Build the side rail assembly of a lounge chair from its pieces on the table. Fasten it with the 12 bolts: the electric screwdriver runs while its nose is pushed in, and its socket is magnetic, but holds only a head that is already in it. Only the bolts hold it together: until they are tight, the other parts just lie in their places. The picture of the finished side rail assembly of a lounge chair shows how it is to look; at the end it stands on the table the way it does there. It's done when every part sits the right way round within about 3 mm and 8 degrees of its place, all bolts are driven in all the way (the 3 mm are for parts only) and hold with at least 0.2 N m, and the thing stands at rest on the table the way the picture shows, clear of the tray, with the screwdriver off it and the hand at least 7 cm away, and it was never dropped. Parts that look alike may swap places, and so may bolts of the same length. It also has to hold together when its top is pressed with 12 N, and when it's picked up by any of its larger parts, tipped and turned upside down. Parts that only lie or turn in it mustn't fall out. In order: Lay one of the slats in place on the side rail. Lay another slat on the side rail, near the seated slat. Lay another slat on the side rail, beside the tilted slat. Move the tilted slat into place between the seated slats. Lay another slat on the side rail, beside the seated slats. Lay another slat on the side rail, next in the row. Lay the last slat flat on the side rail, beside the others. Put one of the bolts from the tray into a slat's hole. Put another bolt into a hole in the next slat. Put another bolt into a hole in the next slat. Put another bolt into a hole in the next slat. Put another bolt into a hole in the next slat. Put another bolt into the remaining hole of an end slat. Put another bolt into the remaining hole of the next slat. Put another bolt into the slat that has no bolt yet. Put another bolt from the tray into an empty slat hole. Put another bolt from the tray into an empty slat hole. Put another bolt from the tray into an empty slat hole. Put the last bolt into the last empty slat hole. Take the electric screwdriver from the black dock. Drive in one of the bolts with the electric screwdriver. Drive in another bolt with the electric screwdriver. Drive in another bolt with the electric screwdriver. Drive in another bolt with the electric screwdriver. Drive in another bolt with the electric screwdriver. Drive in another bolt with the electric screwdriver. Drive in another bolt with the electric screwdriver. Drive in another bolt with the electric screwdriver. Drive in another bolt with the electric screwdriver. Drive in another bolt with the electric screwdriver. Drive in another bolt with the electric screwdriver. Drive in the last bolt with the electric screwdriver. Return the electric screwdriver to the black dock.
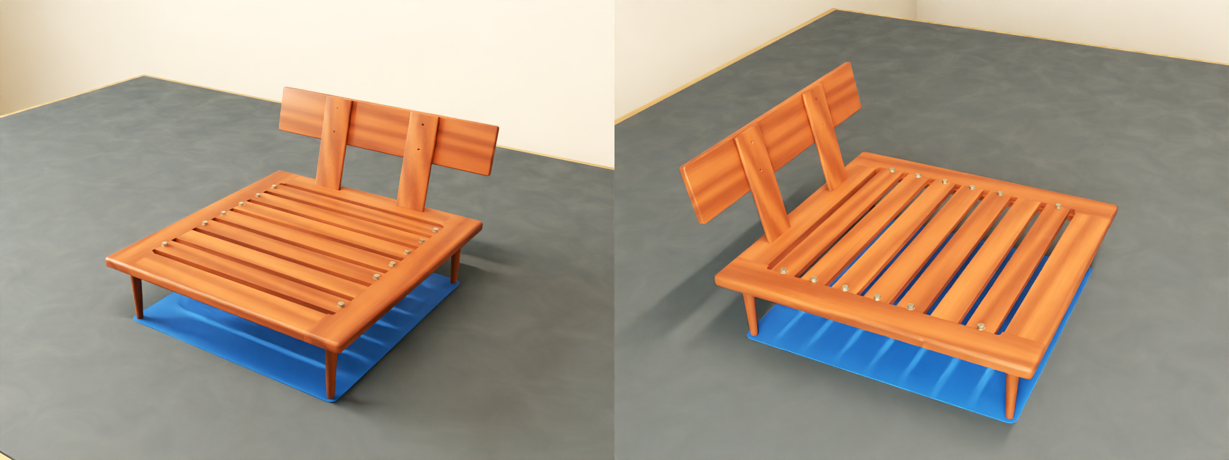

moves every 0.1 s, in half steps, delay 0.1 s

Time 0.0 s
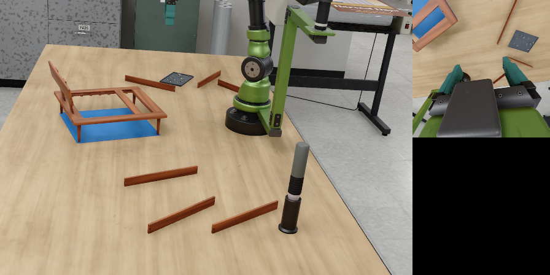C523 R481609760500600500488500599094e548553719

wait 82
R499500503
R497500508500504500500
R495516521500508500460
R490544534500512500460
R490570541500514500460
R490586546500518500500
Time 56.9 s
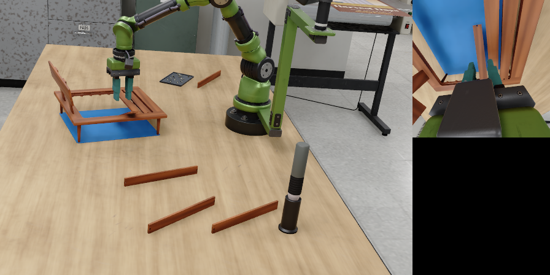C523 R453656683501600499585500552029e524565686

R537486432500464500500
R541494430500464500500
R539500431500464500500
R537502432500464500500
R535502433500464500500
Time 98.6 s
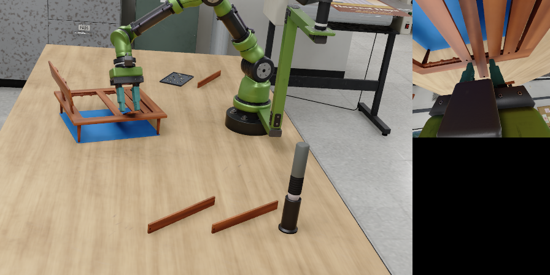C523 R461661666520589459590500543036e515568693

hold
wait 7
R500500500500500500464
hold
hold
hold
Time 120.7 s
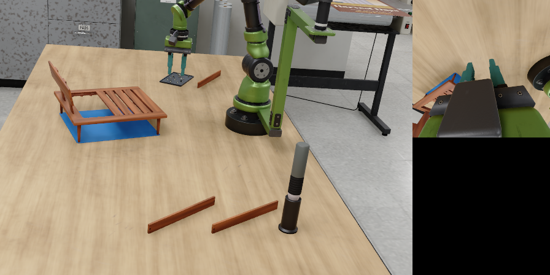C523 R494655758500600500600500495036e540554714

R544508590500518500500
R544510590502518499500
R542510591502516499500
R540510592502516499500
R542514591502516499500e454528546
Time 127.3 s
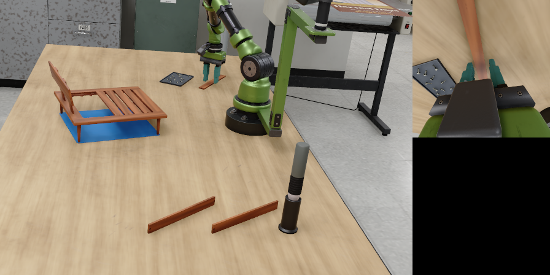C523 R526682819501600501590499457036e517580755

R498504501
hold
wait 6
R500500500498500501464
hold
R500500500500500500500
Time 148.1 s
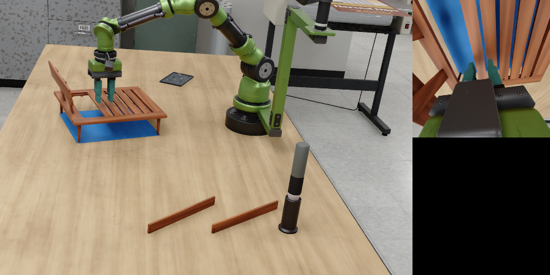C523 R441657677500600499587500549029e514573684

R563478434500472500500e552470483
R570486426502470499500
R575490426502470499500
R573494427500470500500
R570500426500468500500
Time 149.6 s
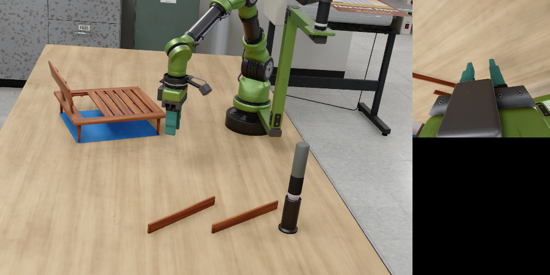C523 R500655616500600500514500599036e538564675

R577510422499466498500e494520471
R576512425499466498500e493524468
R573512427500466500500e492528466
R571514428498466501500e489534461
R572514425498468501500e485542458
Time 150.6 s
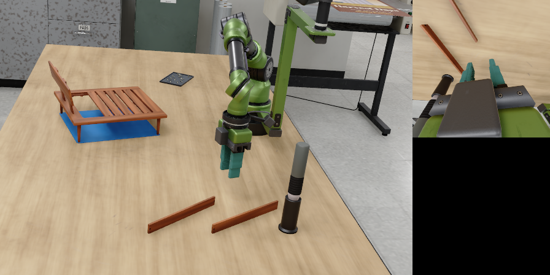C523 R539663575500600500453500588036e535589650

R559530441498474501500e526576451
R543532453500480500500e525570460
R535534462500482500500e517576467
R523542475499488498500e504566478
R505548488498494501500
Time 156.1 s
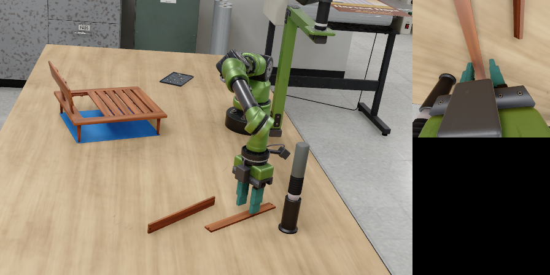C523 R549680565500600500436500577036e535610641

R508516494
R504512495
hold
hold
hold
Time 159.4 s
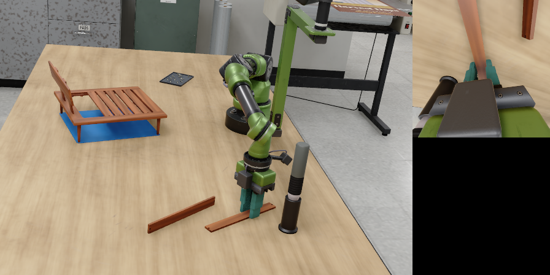C523 R550683564500600500436500577023e537612640

R497480504500502500500
R488462511500508500500
R470446529500516500500e458458528
R454440546502522499500
R441446557502526499500
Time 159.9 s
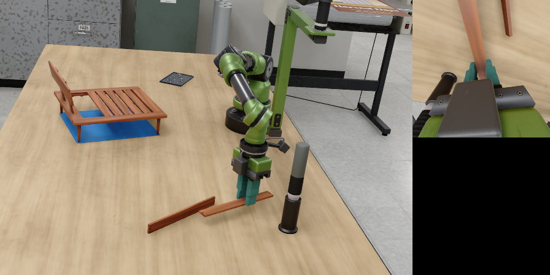C523 R544672570500600500445500583023e529603646

R433454563502530499500
R426462567502532499500
R422468571502532499500
R422470571502532499500e450460573
R422472571502534499500
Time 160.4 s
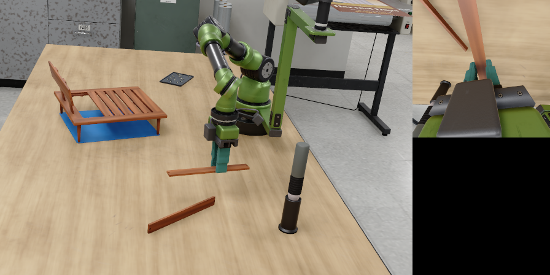C523 R524661588501600500471500596023e513590664

R422474571502534499500
R422476571500534500500
R422480571500534500500e473476570
R423484569502534499500
R424488570502534499500
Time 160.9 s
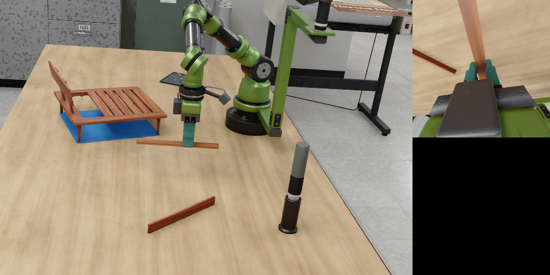C523 R503655608502600499503501600023e505582684

R425488572500534500500
R423488573502534499500e488486564
R423488573502534499500
R425492572500534500500
R426494571500534500500
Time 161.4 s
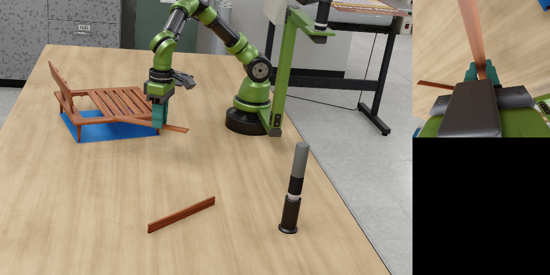C523 R482652628502600499535500594023e503577701

R424496570500534500500
R422496571500534500500e492504542
R421494574500534500500
R421494574500534500500
R418498573500534500500
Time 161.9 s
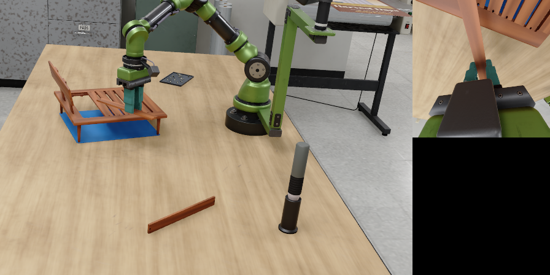C523 R461651647502600498563501578023e502577712

R417502571500532500500
R419506570500532500500e481524521
R421510569500530500500
R421514569500530500500
R425520565500528500500
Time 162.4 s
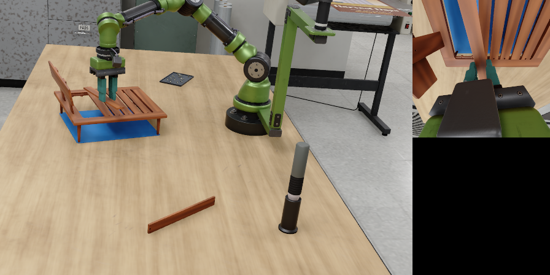C523 R439653667502600497583500555023e497583718

R440530553500524500500
R461534538501518502500
R483532520501510502500
R495524507
R500512500
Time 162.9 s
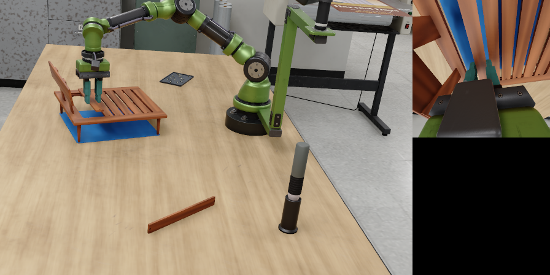C523 R430661676501600497590500543023e493589719

hold
hold
R500498500
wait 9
R499504503
R500508504
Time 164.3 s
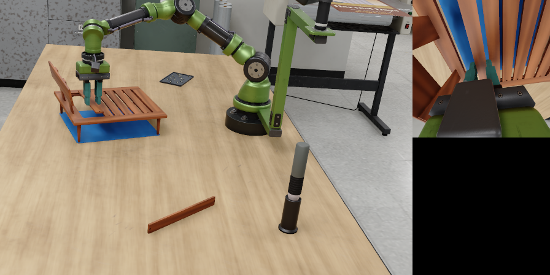C523 R430661676501600497590500543023e493589719

R500510504
R498510501e494510505
hold
R499504503
R498502505
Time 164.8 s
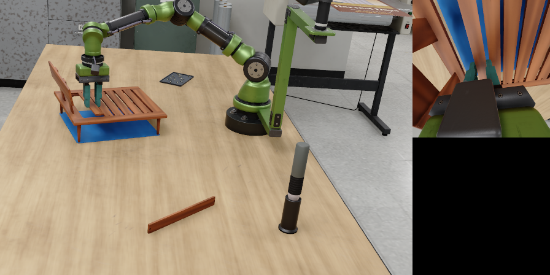C523 R430663676501600497590500543023e493591721

R498500505502500499500
R497500504503500501500
hold
R497500504504500503500
hold
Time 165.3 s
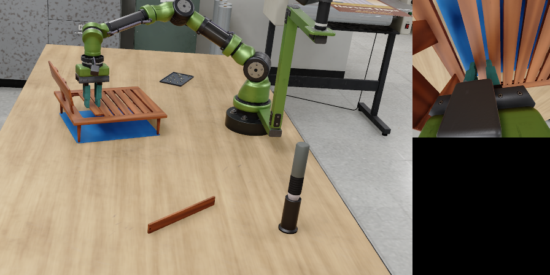C523 R430664677501600497590500543023e493591720

R497500504
hold
R497500504503500501500
hold
hold
hold
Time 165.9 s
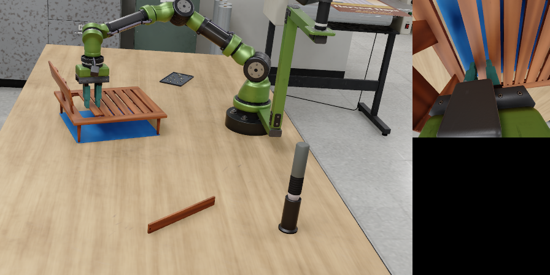C523 R429664677501600498590500543023e492591720

hold
R497498504503500501514
R497498504503500501506
hold
R497498504501500502500
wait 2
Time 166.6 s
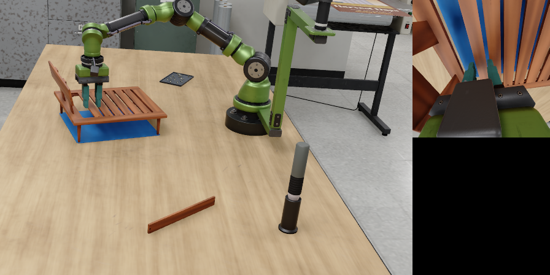C523 R429664677501600499590500543029e492591720

hold
hold
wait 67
R500490500500498500500
R502476499500494500500
R505470493500486500500
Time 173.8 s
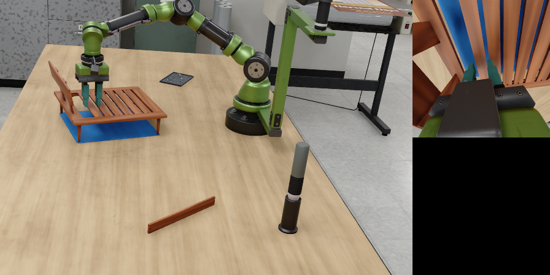C523 R429661677501600499589500545029e493590719

R511472486497474499500
R516478478497466499500
R520484474499464498497
R522488469499464498507
R523490466499464498500
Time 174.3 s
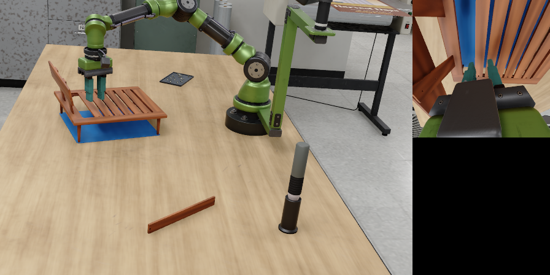C523 R434656671502600498572500569029e495587717

R524494463498464496500
R524494463498462496500e498504492
R525494465499462498500
R524496468499464498500
R524496468498464496500
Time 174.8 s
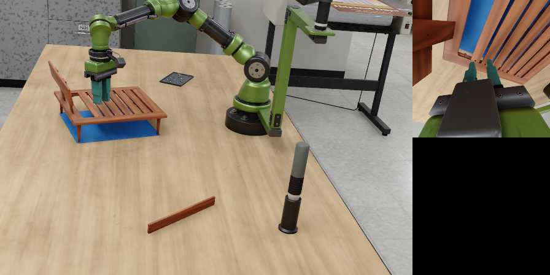C523 R440654662505600498544499590026e495586714

R524496468498464496500
R524496468499464498500
R523498470499462498500
R523498470499462498500
R525500469498464496500
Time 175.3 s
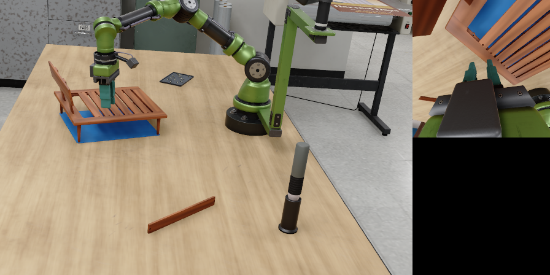C523 R447653653507600500510500600026e495586710

R524500468500464496500
R522500469501464497500e496508479
R521500471501464497500
R523500470501464497500
R522500469499462498500
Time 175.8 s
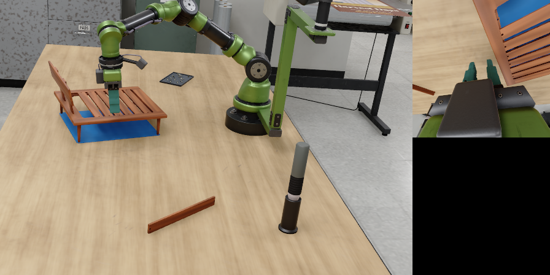C523 R453653644510599503475499597026e495587704

R520498469501462497500
R522498469501464497500
R522500469501464497500
R523500470501464497500
R521500471502464499500
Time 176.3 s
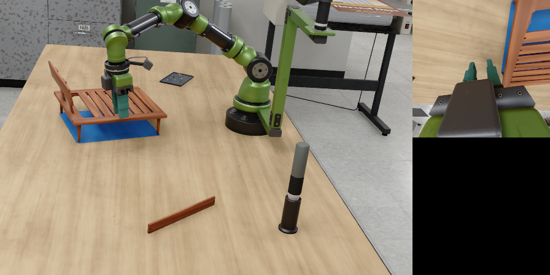C523 R459653636510599507443500582026e496588696

R521500471502464499500e502508477
R522500469501462497500
R520502469501462497500
R519502472502464499500
R520502474502464499500
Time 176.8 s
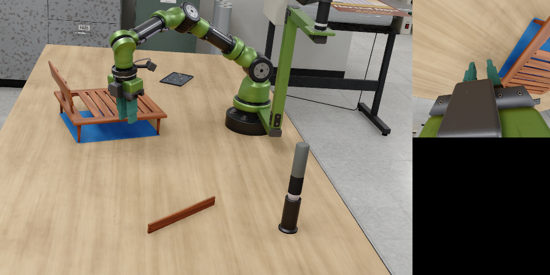C523 R465653628508599512418500558026e497589689

R520502474502464499500
R518502473502464499500
R519500470502462499500
R519500472502462499500
R519502472503464501500
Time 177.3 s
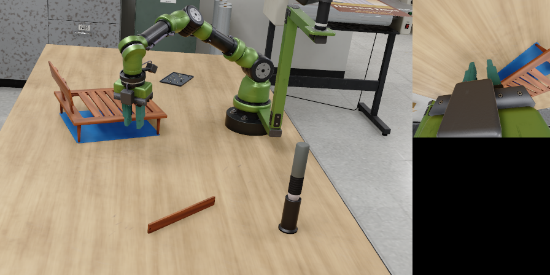C523 R470653620504599516403500526026e500590682

R517502471503464501500
R517500471502464499500
R519500470502464499500e509510473
R519500468503462501500
R520502469503462501500
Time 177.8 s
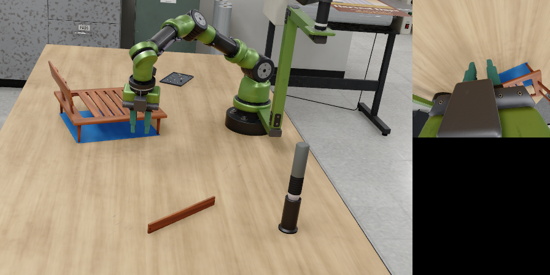C523 R475654612498598519400499491026e503592674

R519504472503464501500
R519504472503464501500
R519502472503464501500
R517502471503464501500
R516502469503462501500
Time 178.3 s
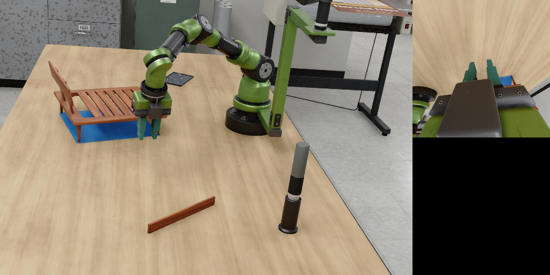C523 R480654604490597520410500457026e508593668

R519502470501462502500
R519502472501464502500
R517502471501464502500
R517502471501464502500e508510485
R519502470501464502500
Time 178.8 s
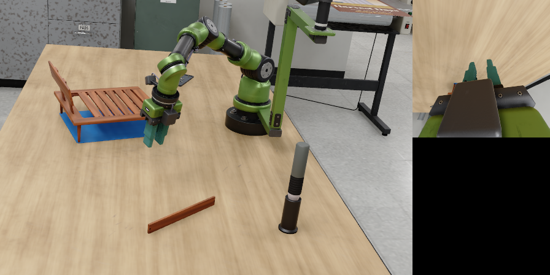C523 R485655596482597517430499429026e511594663

R521504467501462502500
R519506466501462502500
R519504466501464502500
R519504468501464502500
R522504469501462502500
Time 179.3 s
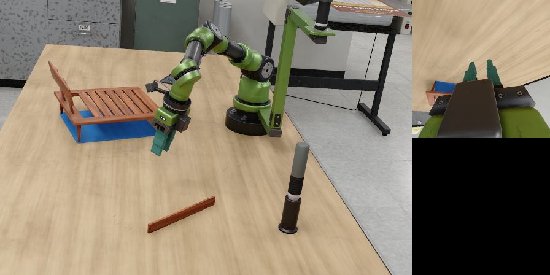C523 R490656587476596511459500409026e515595658

R522504469501462502500
R523506466501464502500
R520506465499464503500
R522506464499464503500
R523504466499464503500
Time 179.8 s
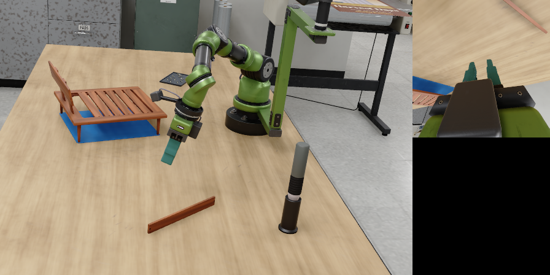C523 R496658578471596502493500400026e519597655

R523506466499462503500e506512490
R520508465499462503500
R519510463499464503500
R521510462499464503500
R522510464499464503500
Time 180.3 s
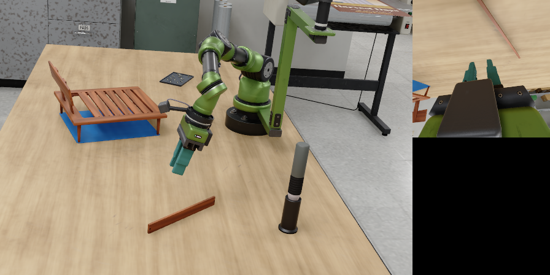C523 R502660568470595491528500404026e521600651

R525512465499462503500
R526514467499462503500
R523518466498464501500
R523522466498464501500
R518524473496468502500
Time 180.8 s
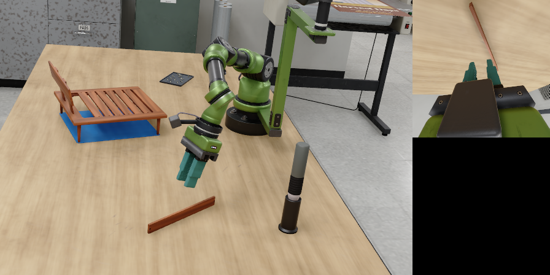C523 R509664559473594481559500419026e524605648

R512522480496472502500
R504520487498480501500
R500514491500488500500
R498506496e495512498
R500502500500498500500
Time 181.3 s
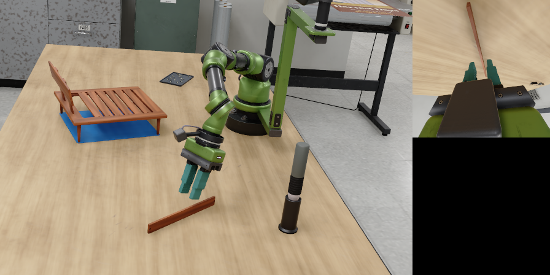C523 R510669556476594475571500430026e523608647

hold
hold
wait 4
R495510496
R491524491
R493534490
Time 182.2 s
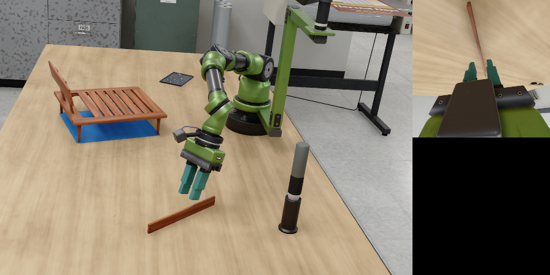C523 R510670555476594475572500430026e523610647

R493534490
R493528490
R495522494
R496512497
hold
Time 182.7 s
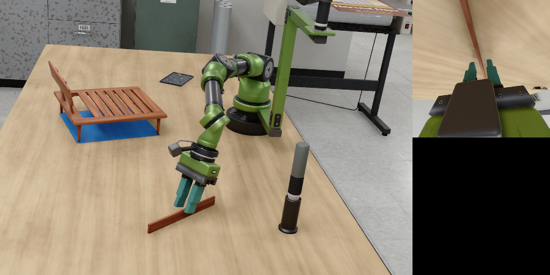C523 R508678553476594476572500430026e524615644

hold
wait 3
R500500500500502500474
hold
R500500500500500500500
hold
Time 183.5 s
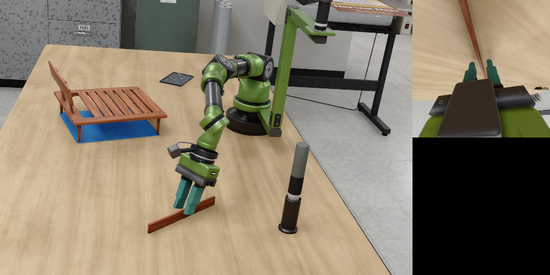C523 R508678553476594476571500430023e525615644

hold
hold
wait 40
R500498500
R500486500501500502500
R498474505502500504500
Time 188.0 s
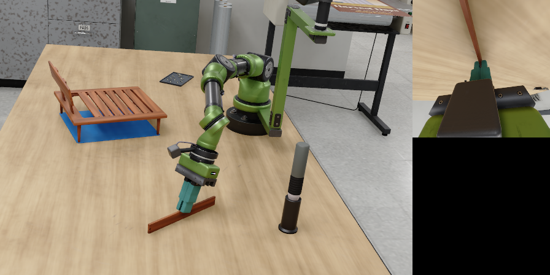C523 R508677553475594476571501430004e525615644

R500474522507500505500
R505482545511500508500
R509494570516500514500
R510504589521500519500e473448536
R508508604523500522500
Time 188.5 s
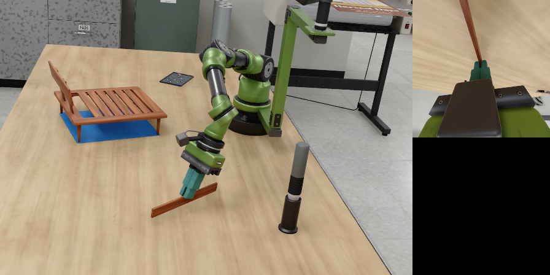C523 R509673567465593486571516431004e520603651

R505504607523500522500
R505500598522502520500
R503498581518502518500e503464519
R502508557514500513500
R502520535511500508500
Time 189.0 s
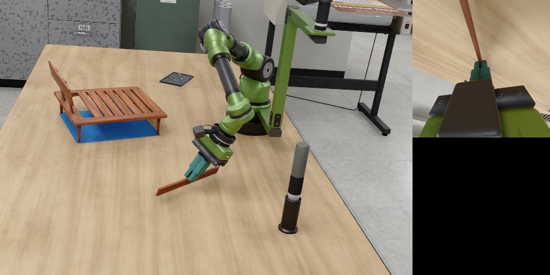C523 R511674590450586501566539436004e519591658

R501522515507500505500
R500520504
R500512500
hold
hold
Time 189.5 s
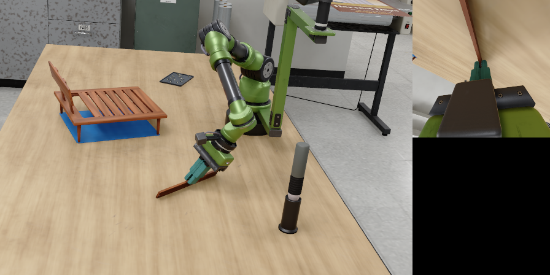C523 R511678592448585504565542437004e520593656

hold
hold
hold
R499500498500500500514
hold
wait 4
